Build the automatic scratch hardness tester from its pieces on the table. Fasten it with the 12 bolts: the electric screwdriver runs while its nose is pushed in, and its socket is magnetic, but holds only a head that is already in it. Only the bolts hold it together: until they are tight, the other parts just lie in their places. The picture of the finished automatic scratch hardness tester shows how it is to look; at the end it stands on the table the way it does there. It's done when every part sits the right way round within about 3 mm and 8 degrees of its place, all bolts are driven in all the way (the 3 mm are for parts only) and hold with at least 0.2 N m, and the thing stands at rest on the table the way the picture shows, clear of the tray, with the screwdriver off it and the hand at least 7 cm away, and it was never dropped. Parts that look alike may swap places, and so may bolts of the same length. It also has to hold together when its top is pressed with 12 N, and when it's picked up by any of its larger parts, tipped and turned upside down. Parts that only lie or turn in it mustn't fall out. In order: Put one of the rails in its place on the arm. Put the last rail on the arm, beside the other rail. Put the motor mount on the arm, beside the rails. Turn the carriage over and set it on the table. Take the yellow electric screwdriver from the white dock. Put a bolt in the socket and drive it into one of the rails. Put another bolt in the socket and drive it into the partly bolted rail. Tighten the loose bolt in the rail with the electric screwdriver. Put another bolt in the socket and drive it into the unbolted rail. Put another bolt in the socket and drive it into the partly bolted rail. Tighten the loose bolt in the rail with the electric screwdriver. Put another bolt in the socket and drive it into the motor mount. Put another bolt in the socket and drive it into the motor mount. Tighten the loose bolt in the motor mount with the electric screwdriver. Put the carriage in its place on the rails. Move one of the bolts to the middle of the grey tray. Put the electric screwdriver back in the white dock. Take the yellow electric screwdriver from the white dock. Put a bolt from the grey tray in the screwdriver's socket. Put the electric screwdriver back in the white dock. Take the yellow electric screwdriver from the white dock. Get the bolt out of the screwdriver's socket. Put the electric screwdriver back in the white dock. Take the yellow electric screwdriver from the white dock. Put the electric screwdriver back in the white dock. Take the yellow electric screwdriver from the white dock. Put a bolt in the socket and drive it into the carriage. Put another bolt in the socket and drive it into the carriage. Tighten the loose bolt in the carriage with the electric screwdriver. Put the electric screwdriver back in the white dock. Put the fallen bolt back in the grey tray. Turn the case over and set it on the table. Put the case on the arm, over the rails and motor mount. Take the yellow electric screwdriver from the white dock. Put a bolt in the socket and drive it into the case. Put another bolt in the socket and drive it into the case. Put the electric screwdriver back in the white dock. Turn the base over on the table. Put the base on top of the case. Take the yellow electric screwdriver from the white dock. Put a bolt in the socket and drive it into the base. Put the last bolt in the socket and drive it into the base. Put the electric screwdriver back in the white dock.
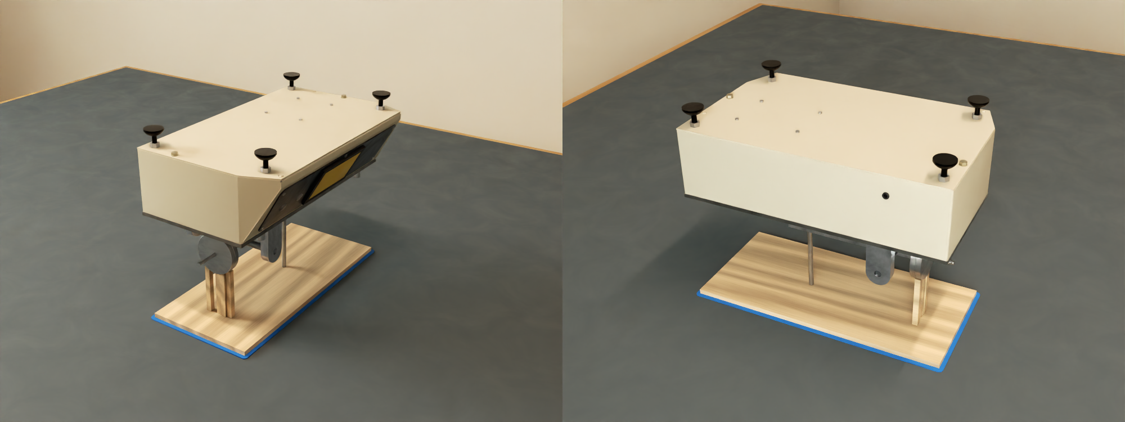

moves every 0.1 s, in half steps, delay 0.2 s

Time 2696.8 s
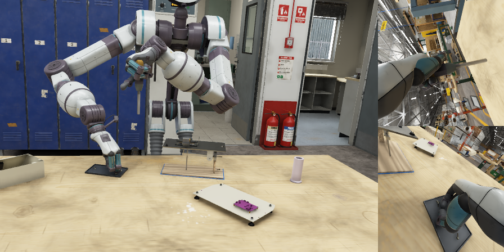C514 R428628572510599506555500416000t524546633i527571635m509554593e337544675 L464527538550539422582508556000t584382598i531458586m508455576e542558649

R500506502t500499500i500499500
Rt500501499i500498499m500500499
Rt501504498i501496498m500499496
hold
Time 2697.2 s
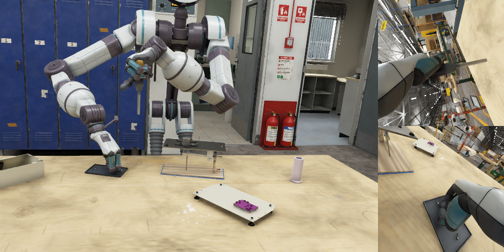C514 R428627572510599506555500416000t524549633i527568635m509554593e337544675 L464527538550539422582508556000t584382598i531458586m508455576e542558649

Rm500500496
Rm500500496
Rm500500496e506518509
Rm500500496
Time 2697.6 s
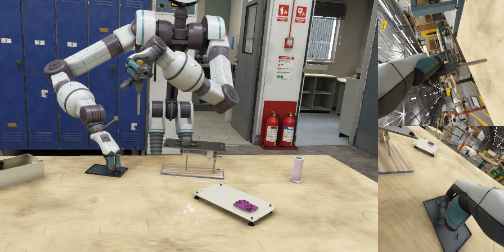C514 R428628572510599506555500416000t524550632i528566635m509554588e337544675 L464527538550539422582508556000t584382598i531458586m508455576e542558649

Rm500500496
Rm500500496
Rm500500496
Rm500501497
